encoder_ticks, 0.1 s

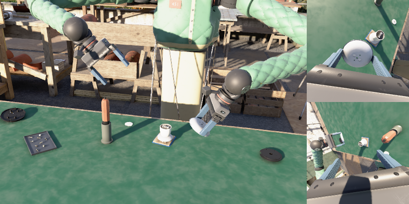R joints 82 58 -89 107 117 -55 37, 746 -189 296, -1 68 -73, 0 -73 -68, 110. L joints 66 48 -82 99 94 -59 -32, 777 152 135, 1 -51 -86, -97 -21 12, 88. Torso joints 759. Base. Camera 1753 144 668, -89 -16 -42, -19 98 3
2976,2709,1032,3267,3374,1423,2466,110,2801,2595,1113,3177,3115,1377,1685,88,759,0,0,2048

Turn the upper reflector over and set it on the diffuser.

2922,2697,1075,3252,3451,1479,2402,110,2779,2597,1150,3177,3194,1423,1614,78,761,0,0,2048
